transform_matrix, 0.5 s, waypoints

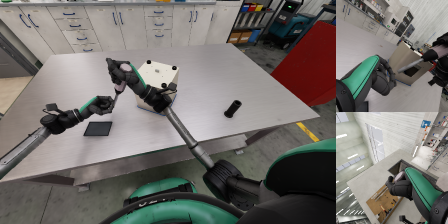R 457 97 320, -29 84 45, 90 8 43, 0, tips 36 65 102, 20 36 70, 6 35 70, -9 30 68, -21 28 67. L 511 137 99, -14 -95 -28, -98 17 -10, 0, tips 18 -41 106, 19 -53 107, 7 -45 63, -10 -43 56, -22 -42 51. Base. Camera 138 -18 511, 57 -15 -81, -22 -98 3
right matrix: -0.322 0.901 -0.289 0.457 -0.531 0.081 0.843 0.097 0.783 0.426 0.453 0.320; gripper: 0.000; thumb: 0.036 0.065 0.102; index: 0.020 0.036 0.070; middle: 0.006 0.035 0.070; ring: -0.009 0.030 0.068; little: -0.021 0.028 0.067
left matrix: -0.146 -0.980 -0.137 0.511 -0.264 0.172 -0.949 0.137 0.953 -0.102 -0.284 0.099; gripper: 0.000; thumb: 0.018 -0.041 0.106; index: 0.019 -0.053 0.107; middle: 0.007 -0.045 0.063; ring: -0.010 -0.043 0.056; little: -0.022 -0.042 0.051
base: 0.000 0.000 0.000

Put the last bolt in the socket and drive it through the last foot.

right matrix: -0.325 0.900 -0.291 0.456 -0.529 0.082 0.845 0.097 0.784 0.428 0.449 0.321; thumb: 0.034 0.072 0.098; index: 0.020 0.042 0.052; middle: 0.005 0.043 0.056; ring: -0.010 0.040 0.050; little: -0.023 0.040 0.047
left matrix: -0.179 -0.984 0.003 0.511 -0.252 0.043 -0.967 0.134 0.951 -0.174 -0.255 0.103; thumb: 0.019 -0.044 0.105; index: 0.020 -0.049 0.104; ring: -0.010 -0.044 0.056; little: -0.021 -0.042 0.051
